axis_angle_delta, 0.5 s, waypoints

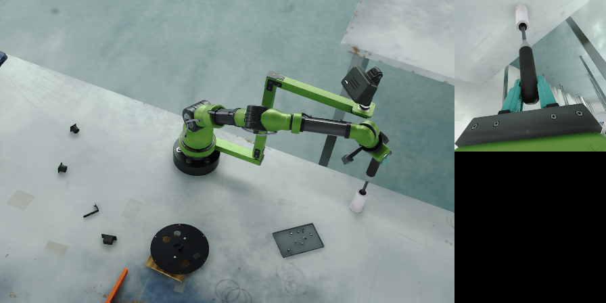R -46 597 1030, -49 31 -81, -54 -84 0, 31. Camera 1297 494 2383, -64 -19 -75, -37 92 9

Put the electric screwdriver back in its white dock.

position: 0.1 0.0 -6.2; rotation: 0.54 0.83 0.15 0.2; gripper: 0.0
